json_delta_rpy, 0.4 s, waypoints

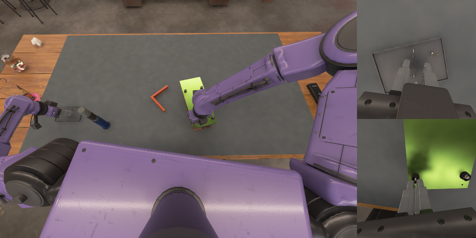R 344 -50 104, 0 0 -100, 51 -86 0, 4. L 321 697 32, 30 -7 -95, -24 -97 0, 27. Base. Camera 106 8 727, 36 5 -93, 14 -99 0

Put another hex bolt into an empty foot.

{"right": {"position": {"x": -0.9, "y": 0.1, "z": -2.1}, "grip": 0.00}, "left": {"position": {"x": -0.1, "y": 0.0, "z": -0.1}}, "base": {"forward": -0.1, "left": 0.0, "turn_left": 0.0}}
